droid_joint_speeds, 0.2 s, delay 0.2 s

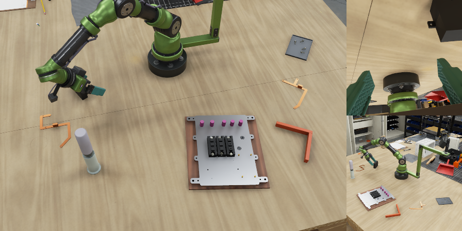R joints 50 42 -17 82 -36 118 127, 162 -323 118, -36 52 -78, -82 -58 0, 93. Camera 1047 -240 1033, -59 15 -79, 24 97 0

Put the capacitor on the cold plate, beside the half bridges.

[0.12, 0.59, -0.73, -0.65, -0.03, 0.67, -0.89, 0.02]
